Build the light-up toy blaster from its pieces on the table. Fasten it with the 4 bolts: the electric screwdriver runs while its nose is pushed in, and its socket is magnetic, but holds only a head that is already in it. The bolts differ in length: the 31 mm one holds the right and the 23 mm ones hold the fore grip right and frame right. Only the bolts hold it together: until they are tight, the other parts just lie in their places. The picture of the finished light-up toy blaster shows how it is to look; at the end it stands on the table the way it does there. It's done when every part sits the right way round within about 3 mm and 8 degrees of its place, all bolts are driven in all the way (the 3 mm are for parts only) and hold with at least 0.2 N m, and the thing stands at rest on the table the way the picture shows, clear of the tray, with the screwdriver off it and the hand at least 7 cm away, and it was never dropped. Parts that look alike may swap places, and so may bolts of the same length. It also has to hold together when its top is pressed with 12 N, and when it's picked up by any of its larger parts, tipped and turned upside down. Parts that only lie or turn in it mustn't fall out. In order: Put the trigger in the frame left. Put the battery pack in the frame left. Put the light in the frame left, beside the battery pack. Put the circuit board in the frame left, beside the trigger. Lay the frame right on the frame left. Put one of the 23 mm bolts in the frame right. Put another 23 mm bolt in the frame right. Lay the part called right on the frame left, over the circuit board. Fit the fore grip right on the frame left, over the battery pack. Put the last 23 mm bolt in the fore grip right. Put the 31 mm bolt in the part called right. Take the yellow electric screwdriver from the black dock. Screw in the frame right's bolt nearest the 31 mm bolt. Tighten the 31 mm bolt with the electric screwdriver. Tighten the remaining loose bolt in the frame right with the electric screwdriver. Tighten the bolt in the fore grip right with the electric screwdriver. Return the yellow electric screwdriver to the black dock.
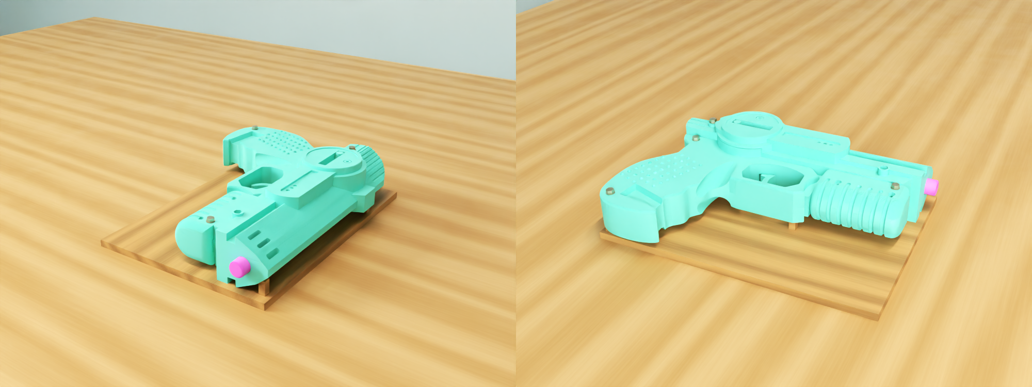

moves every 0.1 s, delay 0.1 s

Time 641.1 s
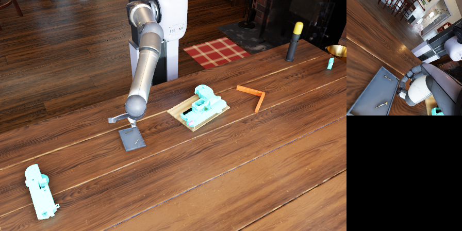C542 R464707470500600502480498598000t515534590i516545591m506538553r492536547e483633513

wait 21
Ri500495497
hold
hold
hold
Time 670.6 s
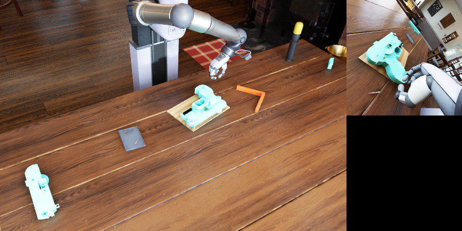C542 R552701539498600500415499447004t515528590i515551591m506536562r492534555e511622530

R497499503500478500500
R497499503500478500500
R497499503500478500500
R497500503500478500500
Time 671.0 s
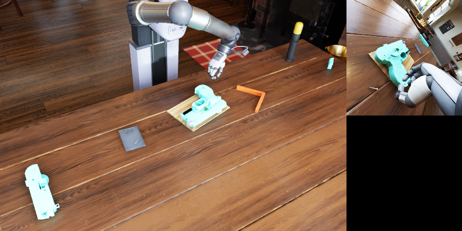C542 R551701540499600500433499426004t515528590i515551591m506536562r492534555e509619530

R497502503500478500500
R497504503500479500500
R497508503500481500500
R498514503500485500500
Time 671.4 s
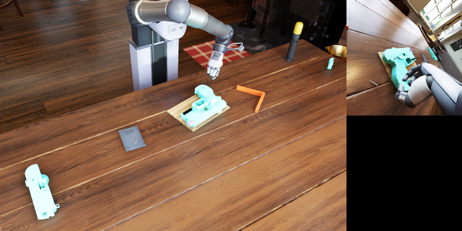C542 R550702540499600499455499411004t515528590i515551591m506536562r492534555e507617530

R498518502500489500500
R500520501
R500518501
hold
